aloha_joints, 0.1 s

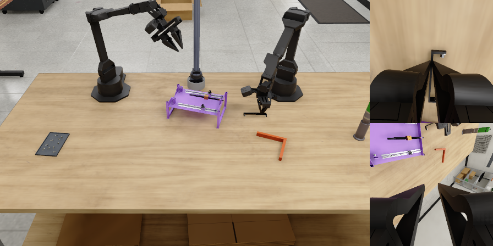R joints 61 -6 78 -6 64 82, 300 -84 375, 42 55 -73, 20 72 66, 22. L joints 36 -3 138 0 45 -56, 269 317 16, 0 -1 -100, 100 -3 0, 2. Camera 1519 -42 956, -78 -1 -63, -1 100 -1
[0.628, -0.052, 2.402, 0.007, 0.784, -0.976, 0.03, 1.057, -0.100, 1.364, -0.103, 1.125, 1.432, 0.33]

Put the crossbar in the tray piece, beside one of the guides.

[0.628, -0.096, 2.377, 0.007, 0.848, -0.975, 0.00, 1.057, -0.100, 1.364, -0.103, 1.125, 1.432, 0.33]
